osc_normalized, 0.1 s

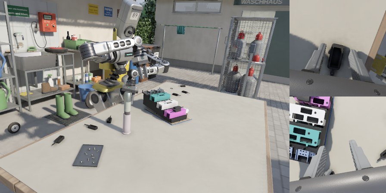R 386 -238 257, 34 0 -94, 0 -100 0, 45. L 220 -151 25, 2 -26 -97, -100 -8 0, 45. Base. Camera 960 -1260 526, -46 83 -32, 86 50 7

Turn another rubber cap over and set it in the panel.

[0.000, 0.000, 0.000, 0.000, 0.000, 0.000, 0.19, 0.000, -0.001, -0.020, 0.000, 0.000, 0.000, 0.19, 0.000, 0.000, 0.000]
